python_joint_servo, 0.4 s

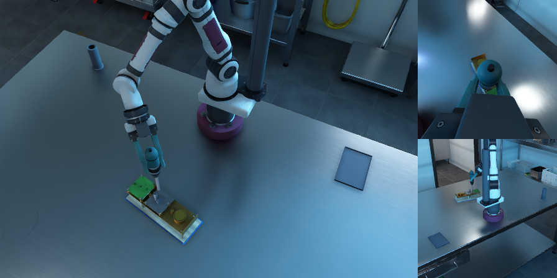R joints 30 14 124 40 59 -136, 370 -37 203, 42 49 -77, 76 -65 0, 37. Camera 804 348 1128, -52 -25 -82, -44 90 0
arm.servo_j([0.527, 0.236, 2.160, 0.695, 1.023, -2.368])
arm.gripper.move(0.037)

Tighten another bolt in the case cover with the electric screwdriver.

arm.servo_j([0.526, 0.244, 2.162, 0.704, 1.018, -2.373])
arm.gripper.move(0.000)
